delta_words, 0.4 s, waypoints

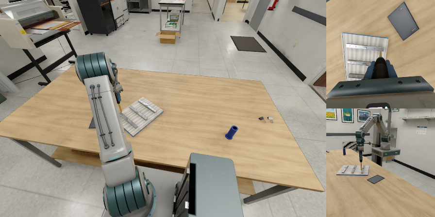R -313 605 662, -1 100 -1, -86 0 50, 29. Base. Head -80 47. Camera 784, 0 73 68, 100 0 0

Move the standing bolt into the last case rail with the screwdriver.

R left 3 down 4 near 8 tipaway 0 close 10 B500500500 E502500
